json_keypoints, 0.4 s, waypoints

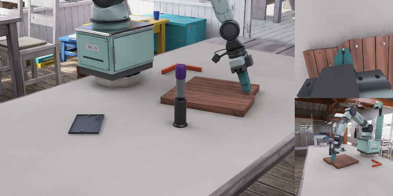R 535 134 51, 32 9 -94, 30 -95 1, 6. Camera 1287 -1265 583, -62 70 -34, 75 66 -1
{"arm": {"points": [496.8, 123.6, 164.0, 531.2, 146.5, 50.6, 539.1, 121.7, 50.9]}}

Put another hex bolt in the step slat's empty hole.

{"arm": {"points": [495.4, 124.2, 160.6, 530.8, 144.3, 47.2, 536.8, 124.8, 47.5]}}
